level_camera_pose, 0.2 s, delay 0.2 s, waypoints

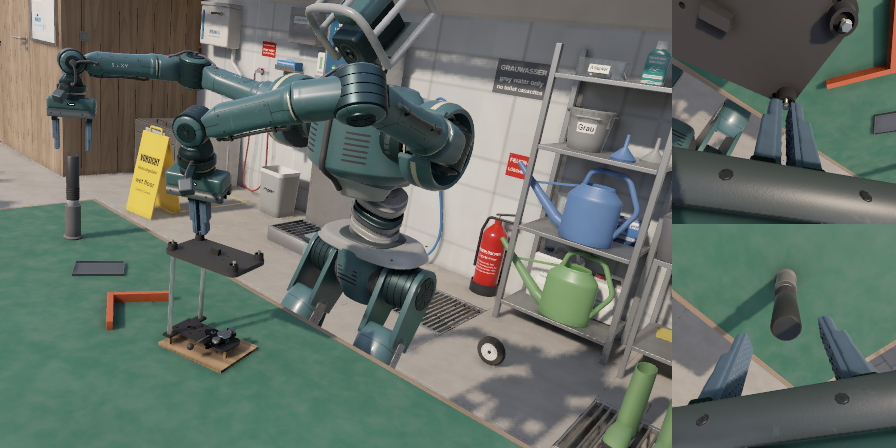R -641 332 1458, 1 100 0, -95 1 -30, 62. L -216 368 1052, 5 97 25, -98 0 22, 6. Base. Camera 1348, 4 30 95, 99 -13 0
R340583614501600500405501470062 L446592513505597525402500522006 B500500500

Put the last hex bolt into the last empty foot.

L446592513505597525402500522016
